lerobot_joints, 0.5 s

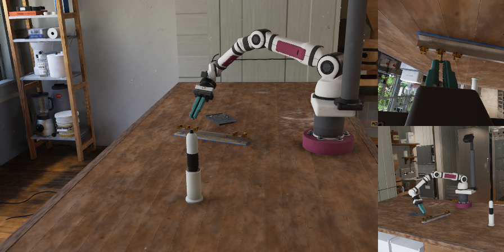R joints 34 69 57 23 92 19, 508 -123 72, 27 73 -63, -96 27 -9, 6. Camera 206 1356 516, 20 -93 -31, -98 -20 -4
{"j1.pos": 34.1, "j2.pos": 69.4, "j3.pos": 57.2, "j4.pos": 23.2, "j5.pos": 91.7, "j6.pos": 19.1, "grip.pos": 8}

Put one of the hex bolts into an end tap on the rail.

{"j1.pos": 34.4, "j2.pos": 76.0, "j3.pos": 52.5, "j4.pos": 37.5, "j5.pos": 98.2, "j6.pos": 25.7, "grip.pos": 6}
